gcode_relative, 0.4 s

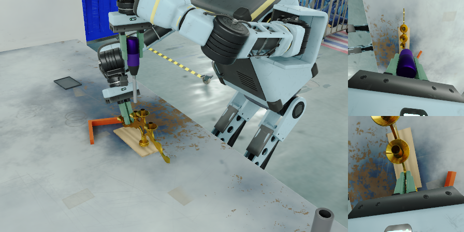R 521 -1 815, -3 42 -91, 100 6 0, 4. L 531 70 1071, 0 2 -100, 99 -17 0, 36. Base. Camera 1000 1012 1442, -48 -73 -48, -84 54 1

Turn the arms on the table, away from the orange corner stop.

T1 G91 G1 X8.3 Y1.8 Z0.0 A0.2 B-0.3 C15.9 S0.0
T2 G91 G1 X0.0 Y0.0 Z0.0 A0.0 B0.0 C0.0 S0.3
